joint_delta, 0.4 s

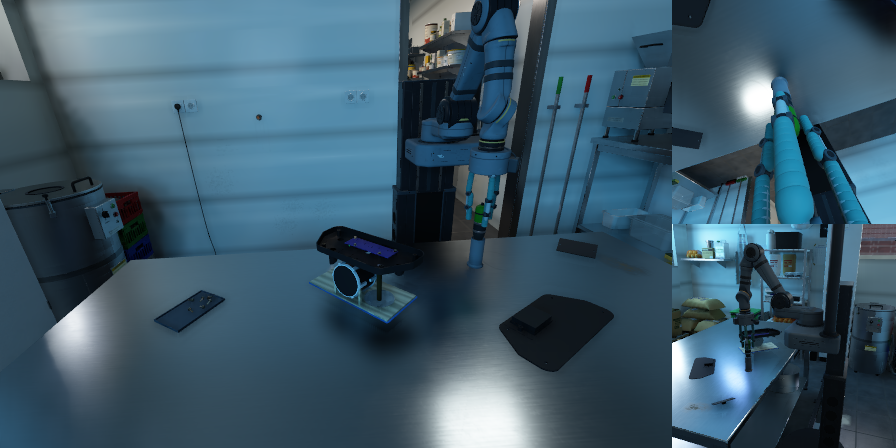R joints 1 -4 25 147 0 12 -25, 426 9 159, -5 1 -100, 37 -93 -2, 52. Torso joints 818. Base. Camera 1288 -438 512, -93 2 -37, 5 100 -5

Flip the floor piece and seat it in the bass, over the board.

R503497437493468581493501 B500500500
